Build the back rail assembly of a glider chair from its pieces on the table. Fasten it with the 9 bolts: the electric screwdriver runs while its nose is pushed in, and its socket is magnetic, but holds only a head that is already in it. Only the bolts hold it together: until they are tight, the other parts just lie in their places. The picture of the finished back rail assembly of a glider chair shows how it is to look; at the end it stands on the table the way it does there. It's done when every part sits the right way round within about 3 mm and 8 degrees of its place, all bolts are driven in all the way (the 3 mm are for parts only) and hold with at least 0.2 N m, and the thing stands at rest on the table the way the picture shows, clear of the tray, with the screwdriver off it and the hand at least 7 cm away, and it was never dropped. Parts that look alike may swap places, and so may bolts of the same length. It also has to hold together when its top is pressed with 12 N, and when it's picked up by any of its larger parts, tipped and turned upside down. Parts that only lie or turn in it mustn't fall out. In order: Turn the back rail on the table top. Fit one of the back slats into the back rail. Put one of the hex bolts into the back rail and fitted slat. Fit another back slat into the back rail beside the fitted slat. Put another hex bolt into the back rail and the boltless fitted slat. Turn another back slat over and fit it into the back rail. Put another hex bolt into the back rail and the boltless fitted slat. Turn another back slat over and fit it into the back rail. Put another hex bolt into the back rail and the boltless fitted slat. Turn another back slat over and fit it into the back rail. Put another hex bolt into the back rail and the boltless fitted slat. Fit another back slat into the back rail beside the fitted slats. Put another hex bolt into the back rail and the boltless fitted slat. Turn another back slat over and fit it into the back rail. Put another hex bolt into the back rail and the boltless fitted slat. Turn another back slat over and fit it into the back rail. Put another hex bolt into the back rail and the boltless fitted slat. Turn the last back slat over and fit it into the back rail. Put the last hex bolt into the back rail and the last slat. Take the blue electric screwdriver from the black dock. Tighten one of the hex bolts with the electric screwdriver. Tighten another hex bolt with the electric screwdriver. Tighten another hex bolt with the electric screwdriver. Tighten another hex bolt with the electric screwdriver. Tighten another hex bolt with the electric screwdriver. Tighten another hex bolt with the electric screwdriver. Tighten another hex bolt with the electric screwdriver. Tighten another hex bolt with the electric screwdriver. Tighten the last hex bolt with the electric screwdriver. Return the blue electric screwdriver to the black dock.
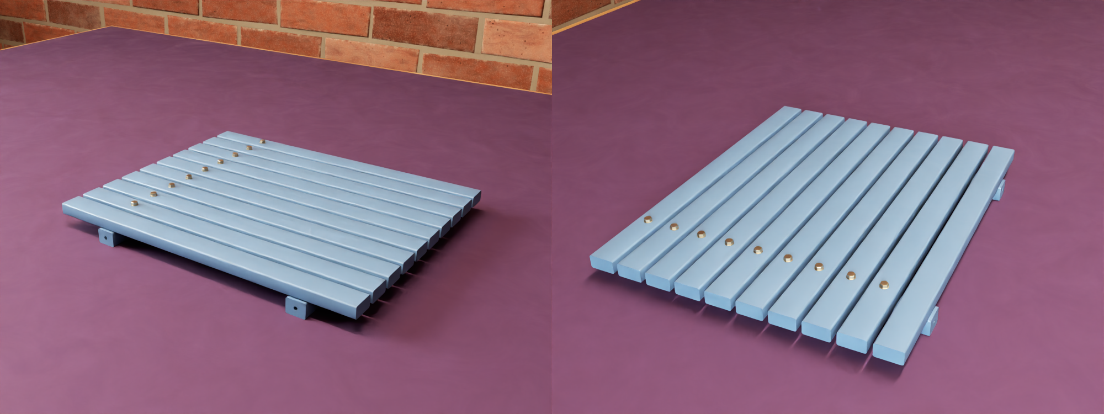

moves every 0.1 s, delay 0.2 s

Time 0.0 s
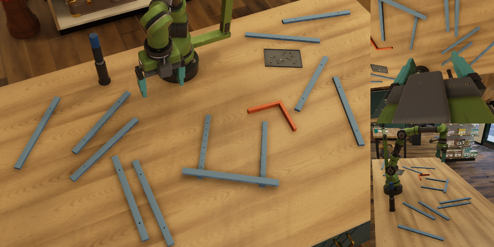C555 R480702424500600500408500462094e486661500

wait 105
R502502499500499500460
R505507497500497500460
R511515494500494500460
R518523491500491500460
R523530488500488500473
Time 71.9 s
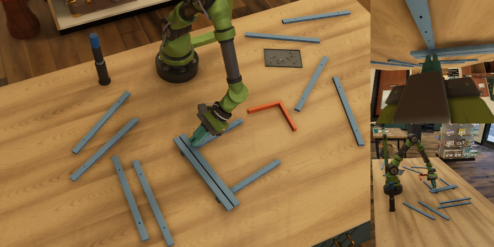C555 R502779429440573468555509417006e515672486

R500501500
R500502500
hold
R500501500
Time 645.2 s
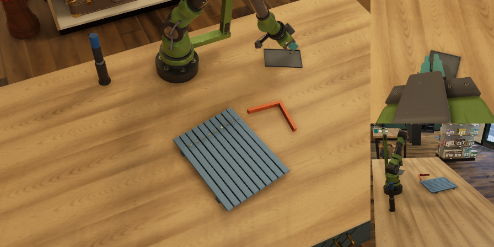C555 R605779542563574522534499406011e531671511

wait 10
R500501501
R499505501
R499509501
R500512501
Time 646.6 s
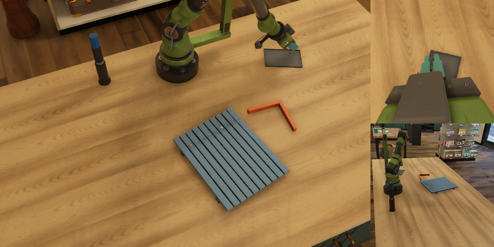C555 R605779542563574522534500406011e532671511

R500513500
R500510500
R500506500
R500504499
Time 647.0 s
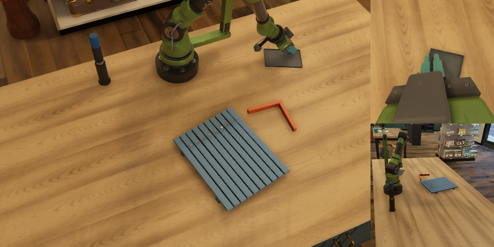C555 R605784542563574522534500406011e536674511

R500503499
hold
hold
hold
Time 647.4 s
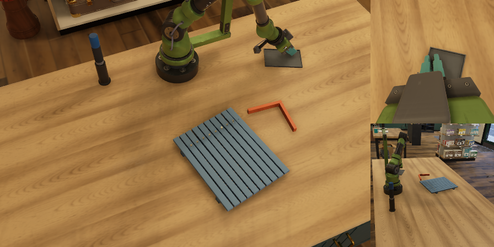C555 R605785542563574523534500406011e536675510

hold
hold
R500502500
hold
hold
R500501500500500501496
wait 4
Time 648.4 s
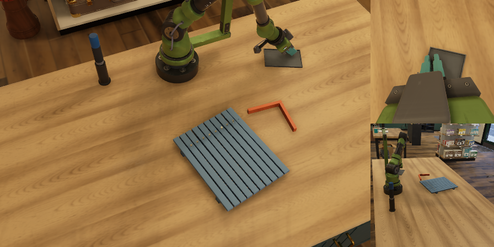C555 R605786542563575523534500406007e536675510

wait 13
R500499500
R500496500
R500490499
R498483497500500501500
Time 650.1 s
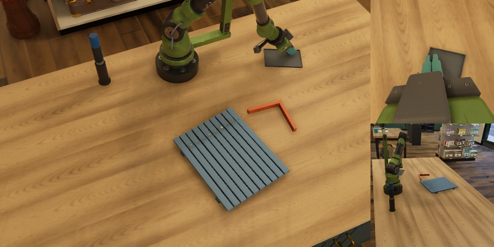C555 R605785542562575523534500406006e536674511

R494480490499499504500
R489481481497499508500
R484485472495498512500
R479490464494497515500
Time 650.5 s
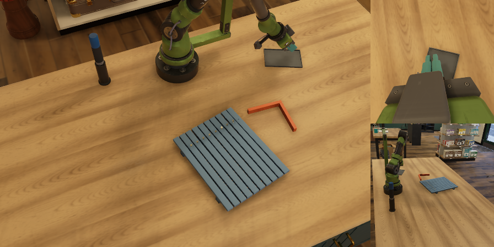C555 R602777538557579522535500406006e527669509

R475494459493497517500
R474497458492497518500
R474498457492497519500
R473498457492497519500
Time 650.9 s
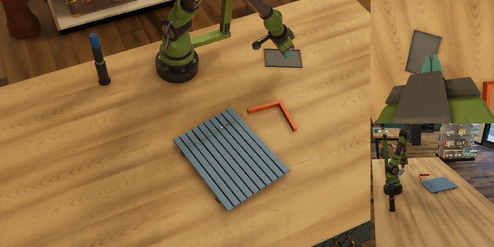C555 R592774521535593515539500408006e517665503

R473499457492497518500
R473500456491497518500
R473501456491497519500
R473502457491497519500
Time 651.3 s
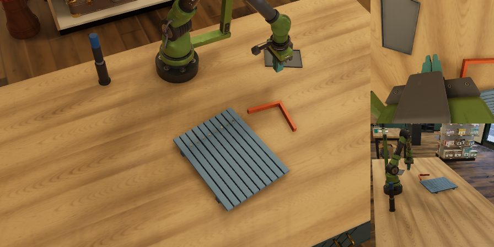C555 R580773501508600504543500410006e516665502

R473502457490496518500
R473501456490496518500
R474501455490497518500
R474502456489497518500
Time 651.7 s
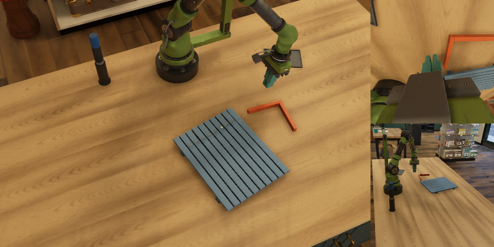C555 R568773482480597489548500412006e520668499

R474504457489496518500
R473505457490496517500
R475506461490497515500
R480507469491498513500
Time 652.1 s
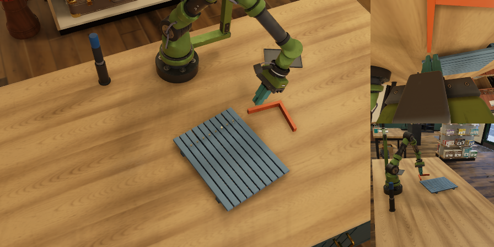C555 R556774462456586473552500415006e526673495

R487507478494498509500
R492506487497498505500
R496504494498499502500
R499502498499500501500
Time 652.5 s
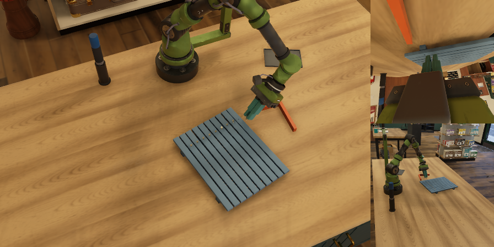C555 R549777452446576465555500416006e531677493

R500501500
hold
hold
hold
hold
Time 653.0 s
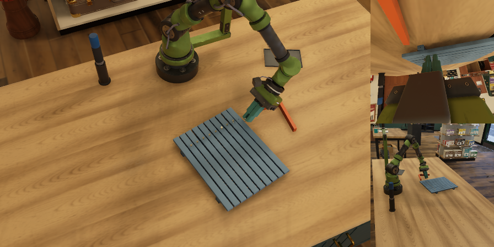C555 R549778452445575464555500416006e531678493

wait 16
R499500501
R497501503501500500500
R495502505502500500500
R493502508502500501500
R491502510503500501500
R492502510
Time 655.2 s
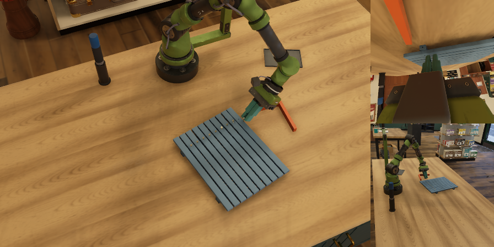C555 R547778453445576465555502416006e530677493

R494502507502500501500
R497502503
hold
R500501500
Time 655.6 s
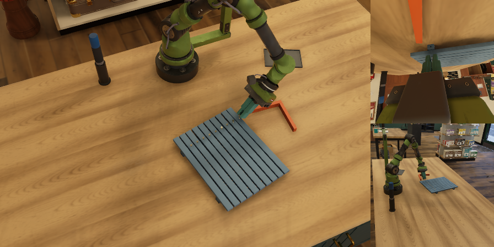C555 R544779457444576468555505417006e529676494

R500501500
R500501500
R500502500
hold
